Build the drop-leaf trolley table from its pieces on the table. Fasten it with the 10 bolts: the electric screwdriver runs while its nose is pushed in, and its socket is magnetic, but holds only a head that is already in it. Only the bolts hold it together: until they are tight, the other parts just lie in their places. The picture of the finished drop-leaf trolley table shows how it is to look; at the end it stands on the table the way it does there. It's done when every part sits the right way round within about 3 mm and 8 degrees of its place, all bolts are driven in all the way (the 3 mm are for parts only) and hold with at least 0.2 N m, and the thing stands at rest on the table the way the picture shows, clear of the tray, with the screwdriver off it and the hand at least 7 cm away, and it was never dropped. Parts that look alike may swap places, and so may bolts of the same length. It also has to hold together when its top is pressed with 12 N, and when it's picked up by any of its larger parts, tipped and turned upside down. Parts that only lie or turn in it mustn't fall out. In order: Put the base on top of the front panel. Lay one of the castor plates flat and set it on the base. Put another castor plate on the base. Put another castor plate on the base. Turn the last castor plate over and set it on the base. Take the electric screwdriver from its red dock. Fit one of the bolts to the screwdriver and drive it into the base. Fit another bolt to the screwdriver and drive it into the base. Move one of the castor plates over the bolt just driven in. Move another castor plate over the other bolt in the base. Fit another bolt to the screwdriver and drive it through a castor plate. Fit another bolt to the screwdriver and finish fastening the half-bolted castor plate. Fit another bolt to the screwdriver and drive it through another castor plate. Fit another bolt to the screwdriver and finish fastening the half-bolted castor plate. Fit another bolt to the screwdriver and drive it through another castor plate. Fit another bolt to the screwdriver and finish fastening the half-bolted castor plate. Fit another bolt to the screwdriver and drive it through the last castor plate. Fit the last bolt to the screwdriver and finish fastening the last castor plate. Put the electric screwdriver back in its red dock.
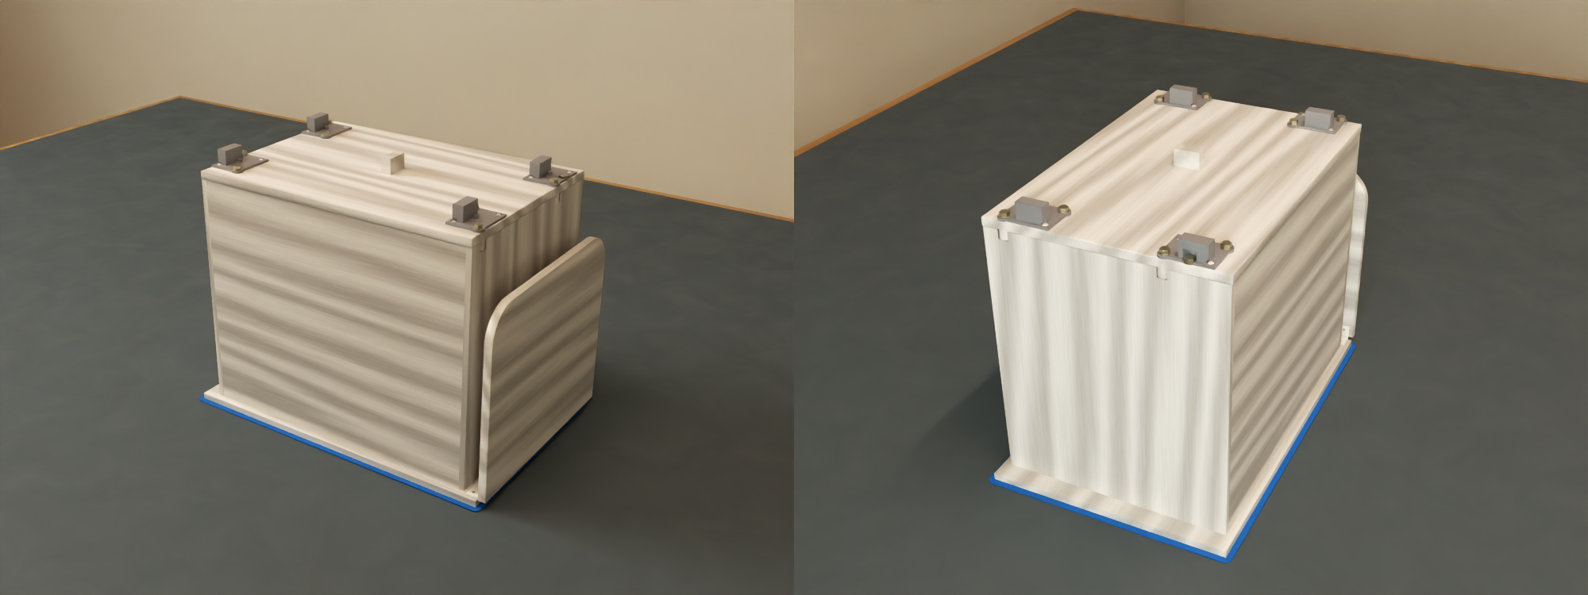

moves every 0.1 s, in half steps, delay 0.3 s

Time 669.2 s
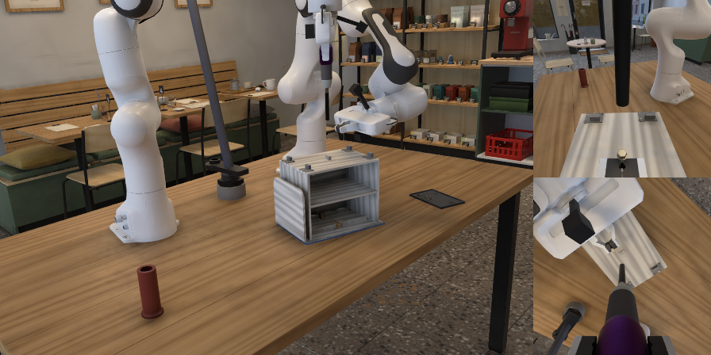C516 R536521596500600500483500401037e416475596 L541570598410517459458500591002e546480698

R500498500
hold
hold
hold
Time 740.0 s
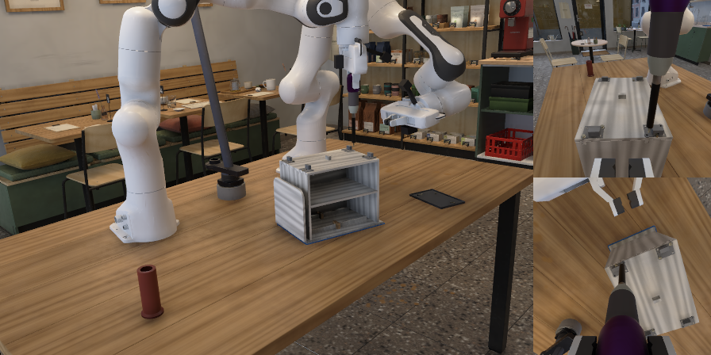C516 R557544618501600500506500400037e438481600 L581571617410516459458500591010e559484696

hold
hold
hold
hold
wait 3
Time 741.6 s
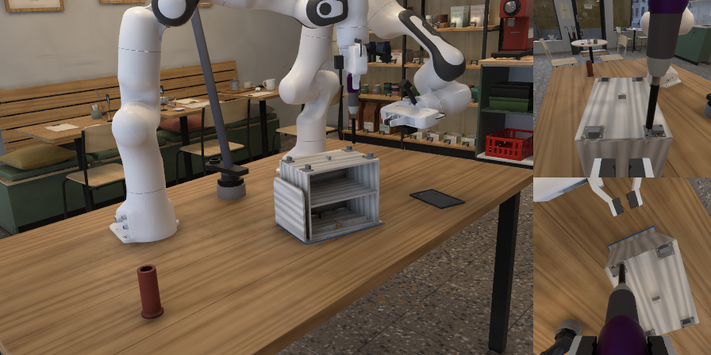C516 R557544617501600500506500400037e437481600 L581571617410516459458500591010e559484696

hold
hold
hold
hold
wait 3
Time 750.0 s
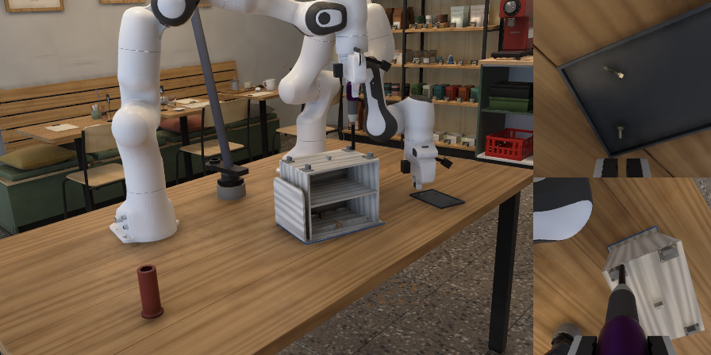C516 R556550617501600500506500400037e437481600 L611632644500600500507500400006e561489687

hold
hold
hold
hold
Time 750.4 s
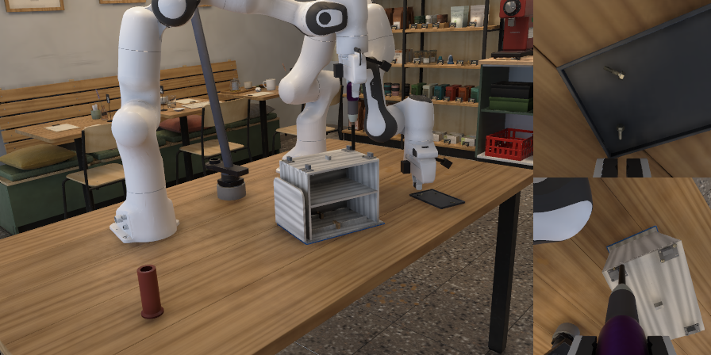C516 R556550617501600500506500400037e438481600 L611632645500600500507500400006e562489687

hold
hold
hold
hold
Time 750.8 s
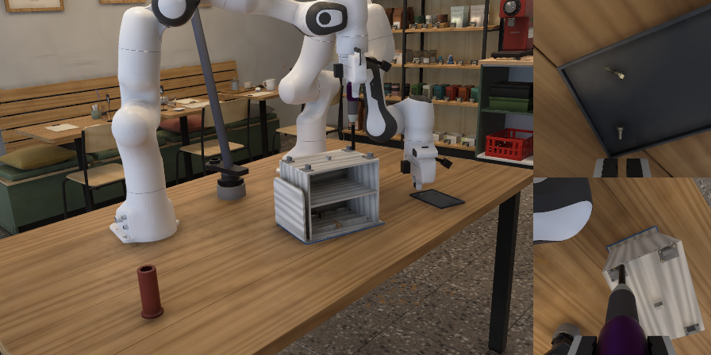C516 R556550617501600500506500400037e438481600 L611632645500600500507500400006e562489687

hold
hold
hold
hold
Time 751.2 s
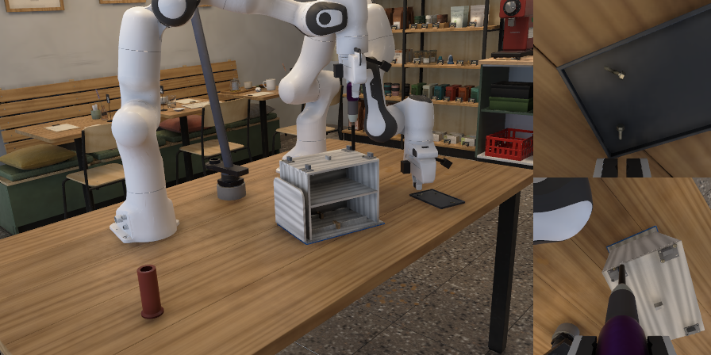C516 R556550617501600500507500400037e438481600 L611632645500600500507500400006e562489687

hold
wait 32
R498508499 L502502501500502504500
R498502499 L502506501499502513500
R498496499 L501510503499500525500
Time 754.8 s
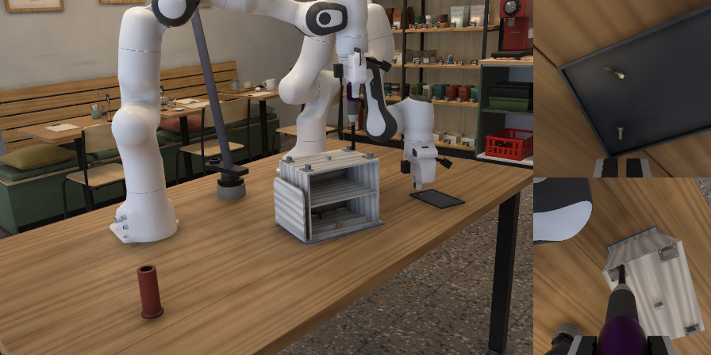C516 R556550617501600500506500400037e438481600 L611632645500600500507500400006e562489687

R500492500 L499512502499500534500
R500486500 L500512500497500533500
R500472500 L500514500497500528500
R500464500 L500514500497500521500
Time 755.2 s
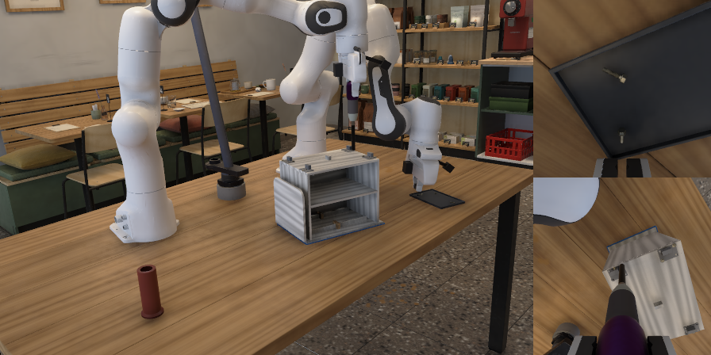C516 R556549617501600500506500400037e437481600 L611634645487599500507500400006e565490688

R502470501 L502514501
R502482501 L504508500
R500490500 L507504500
L511502502501500494500
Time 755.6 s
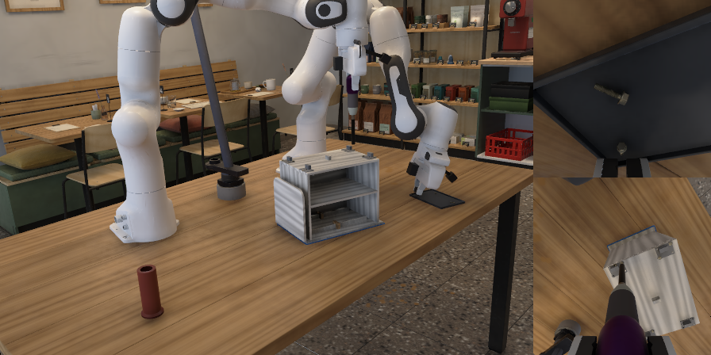C516 R556544617501600500506500400037e437481600 L612637645470595498506500400006e572494689

R500498500 L507502500502500485500
L503502499501500475500
L500502500502500469500
L499504502503500467500
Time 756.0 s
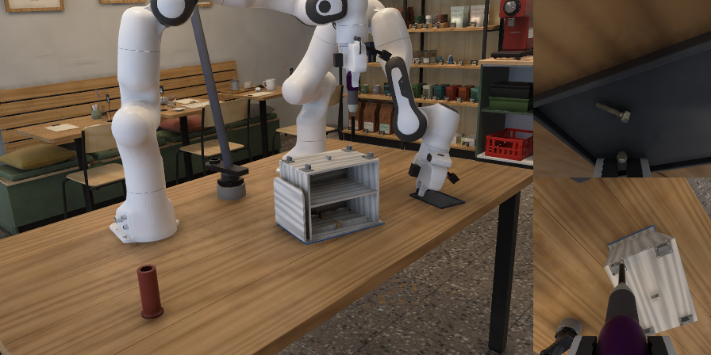C516 R556542617501600500506500400037e437481600 L613638645472596498506500400006e573495689

L498502499503500472500
L500500500501500479500
L501500498500500488500
L500500500
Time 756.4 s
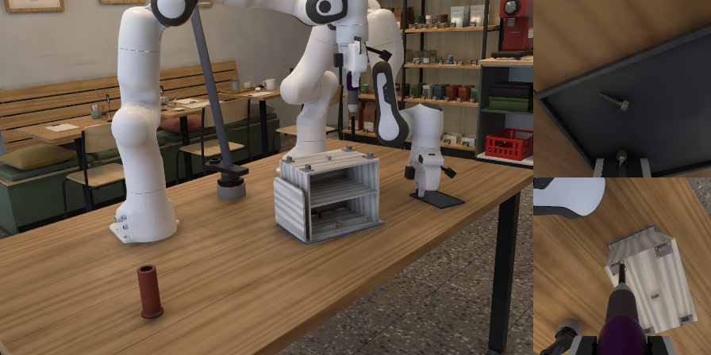C516 R556542617501600500506500400037e437481600 L613638645493600500506500400006e569493686

hold
hold
L500500500500500500494
hold
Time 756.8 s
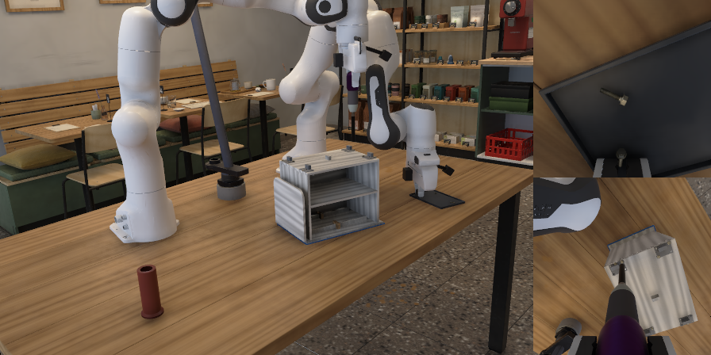C516 R556542617501600500506500400037e437481600 L613638645500600500506500400006e566493683

hold
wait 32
R500494500 L500496500
R500484500 L497486501
R496470495 L496468500500498500500
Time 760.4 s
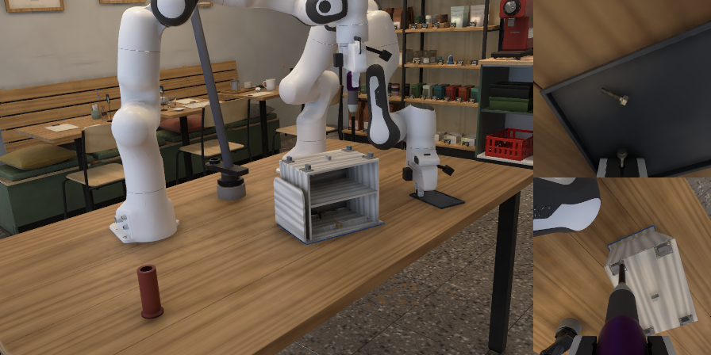C516 R556542617501600500506500400037e437481600 L613638645500600500506500400002e566493683

R485454482500498500500 L497440498499494502500
R471444467501496498500 L492420493499484506500
R454442452500494500500 L479416485495464516500
R441444442500492500500 L465428477495444525500
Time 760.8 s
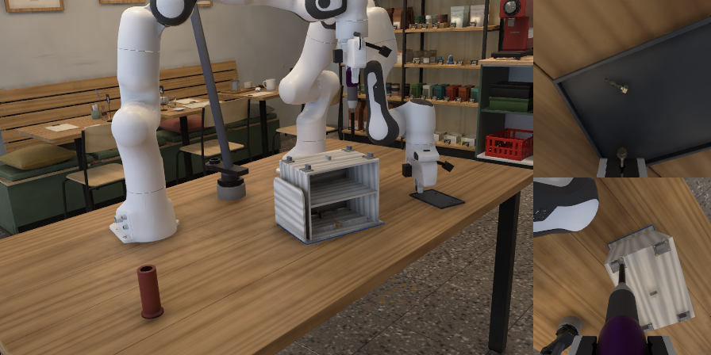C516 R556538616501600500506500400037e436481600 L613634645500600499508499400002e564491685

R437444437500492500500 L459444471498430531500
R442448438500492500500 L456456469500424535500
R454462452499494502500 L451460469503422539500
R468478465499496502500 L449460468506424541500
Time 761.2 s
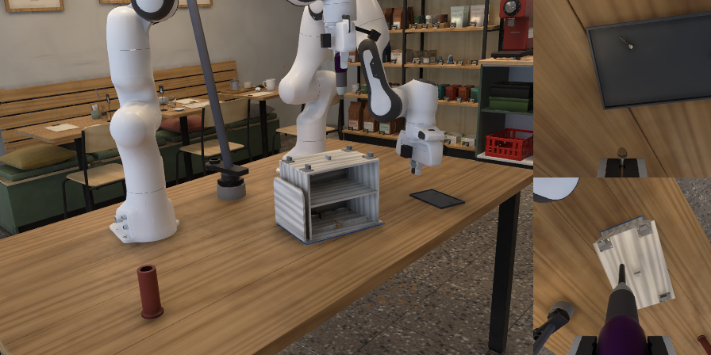C516 R545527606502600500512500401037e426477598 L608618642489599495538499408002e555483696

R483498481 L450458466510426543500
R492508490 L450458466513426545500
R498508499 L449458468517428545500
L449456468523432548500
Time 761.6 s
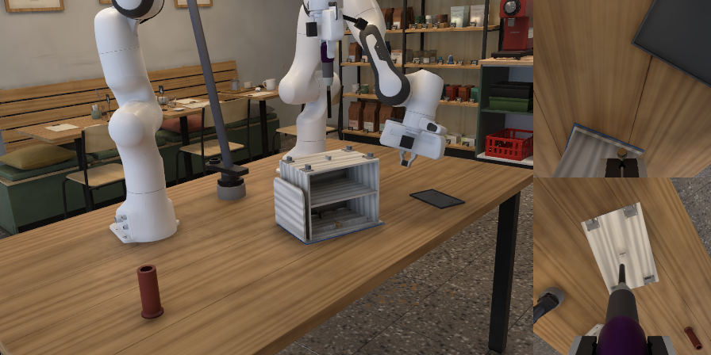C516 R537520596502600500516500401037e416475597 L597609635468594486580519443002e551480700

L450454463526434550500
L451454464530436552500
L453456465532440552500
L457456467536442554500
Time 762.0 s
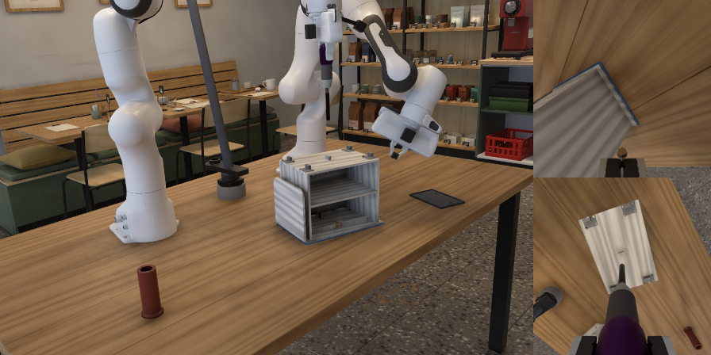C516 R536521596501600500516500401037e415475597 L587600628449582477585552495002e549479703

L456458469539446556500
L456458469543450558500
L454460468544454559500
L452460467546456560500
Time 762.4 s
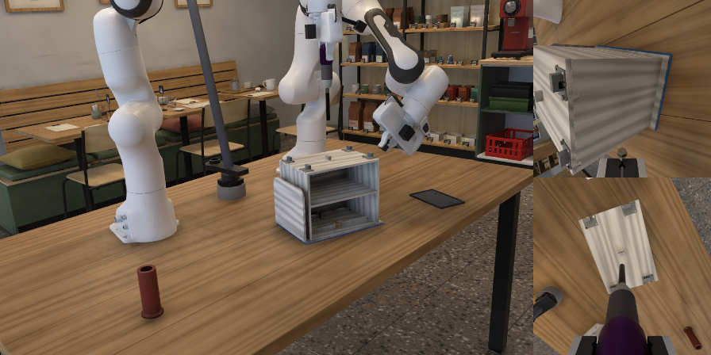C516 R536521596501600500516500401037e415475597 L577590621432567469552573544002e548478703

L450460466548460561500
L449460465551466563500
L447462464553472564500
L442464461552476561500
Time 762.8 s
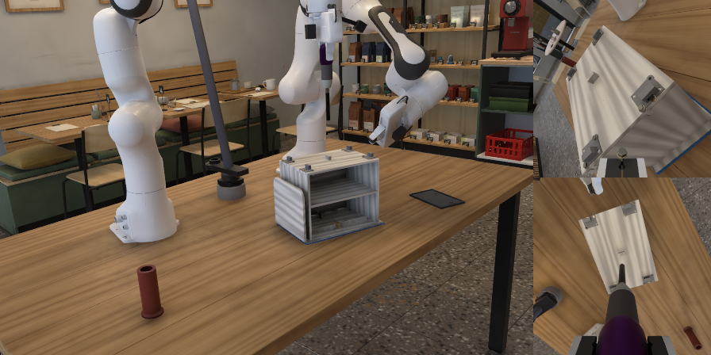C516 R536521596501600500516500401037e415475597 L567582614420547463501563578002e549479702

L426470456547482554500
L412480453537486543500
L411492454521492527500
L421502460509496512500
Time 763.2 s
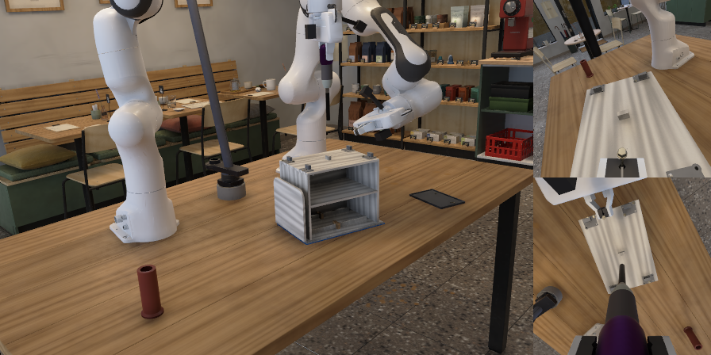C516 R536521596501600500516500401037e415475597 L555574606412525460464520591002e549480700

L443506471504498505500
L464506483
hold
hold
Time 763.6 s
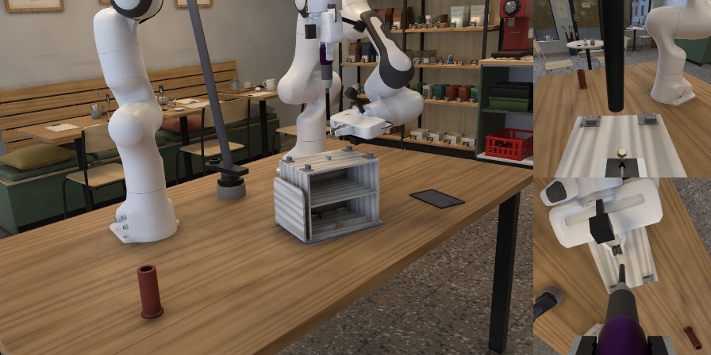C516 R536521596501600500516500401037e415475597 L538572598410516459458500591002e546480697

L501500498
hold
hold
hold
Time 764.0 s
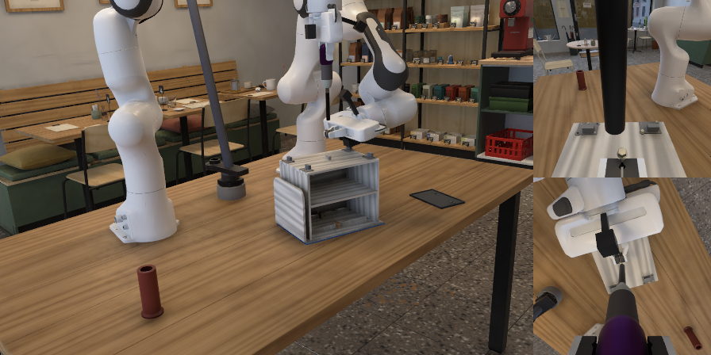C516 R536521596501600500516500401037e415475597 L535573596411516458458499591002e545480696

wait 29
R498502499
R496510500
R494518499e493500491
R495524501
R495522501
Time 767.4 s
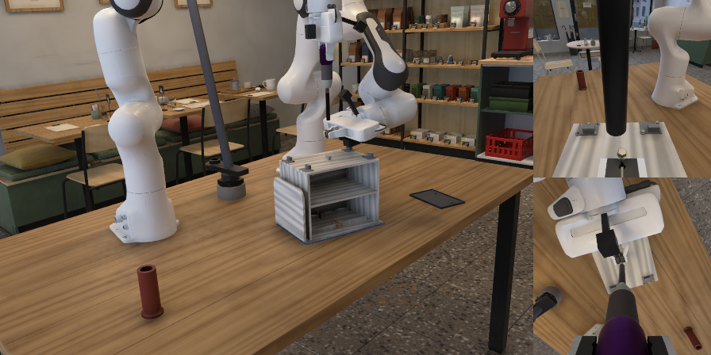C516 R536522596501600500516500401037e415475597 L535573596411516458458499591002e545480696

R497516501
R498508499
R500506500
R500504500
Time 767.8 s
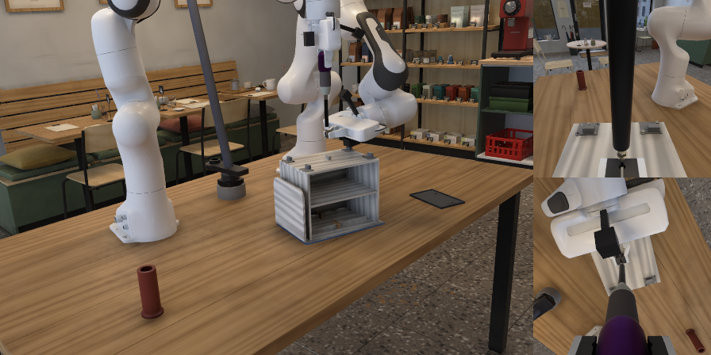C516 R535526596501600500516500401037e414475596 L535573596411516458458499591002e545480696

hold
R500502500
hold
hold
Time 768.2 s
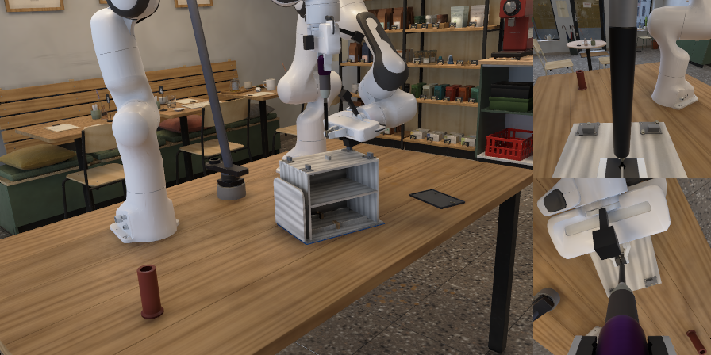C516 R535528596502600500516500401037e413475595 L535573596411516458458499591002e545480696

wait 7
L500500500500500500514
L500500500500500500508
hold
hold
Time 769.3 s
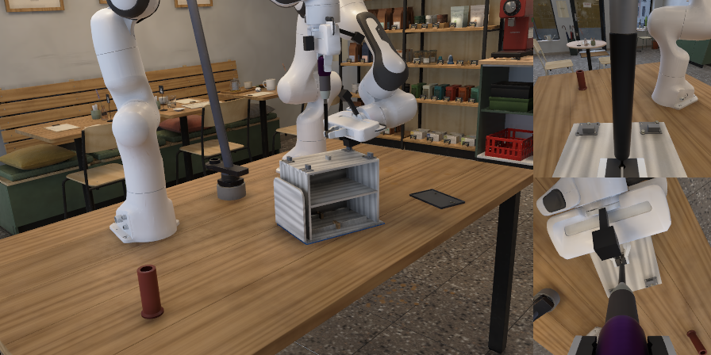C516 R535529596501600500516500401037e414475595 L535573596411516458458499591002e545480696

hold
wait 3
L503500502
L513498505
L526496511
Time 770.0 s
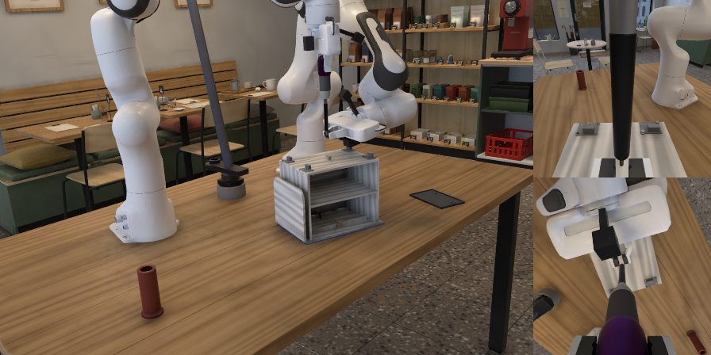C516 R535529596501600500516500401037e414475595 L535573596411516458458499591010e545480696

R502496504 L548494521
R509494512 L568494531
R518500532 L586492539
R527506549 L592492541
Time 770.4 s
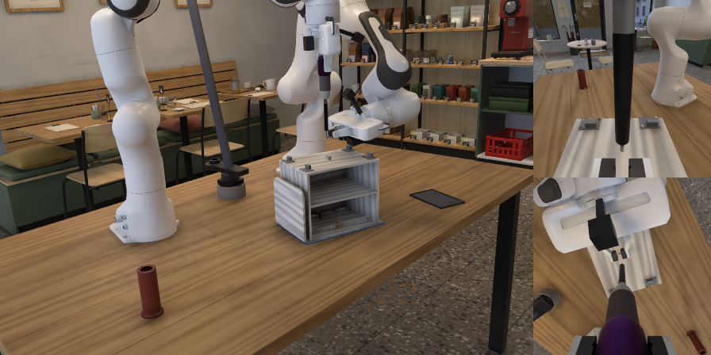C516 R535529596501600500516500401037e414475595 L538572598411517458458499591010e546480696

R536512568 L595494540e524508495
R543514577 L592496538
R541520580 L584496538
R536526568 L575496538
